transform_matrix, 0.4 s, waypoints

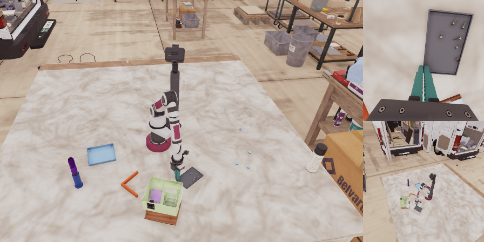R 172 282 16, -1 0 -100, 18 98 0, 3. Camera 1042 869 1292, -65 -43 -63, -57 82 3
matrix: -0.983 0.185 -0.015 0.172 0.184 0.983 0.005 0.282 0.015 0.002 -1.000 0.016; gripper: 0.003

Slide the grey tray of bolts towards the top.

matrix: -0.976 0.219 -0.003 0.190 0.219 0.976 -0.003 0.265 0.003 -0.003 -1.000 0.015; gripper: 0.000
